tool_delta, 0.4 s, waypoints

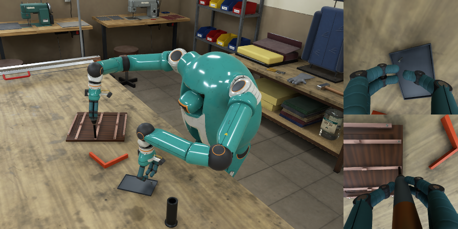R -353 743 1369, -8 100 -6, 12 -5 -99, 19, tips 0 -19 143, 12 16 145, -12 19 145. L -62 857 1046, 4 100 7, -54 8 -84, 6, tips 0 12 129, 12 -11 130, -12 -11 131. Base. Camera 890, 2 47 88, 100 -5 0

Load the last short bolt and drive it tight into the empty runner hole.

R502500514500501500485t500527486i500479491m500478491 L506499507500501499501t500500500i500500500m500500500 B500500500
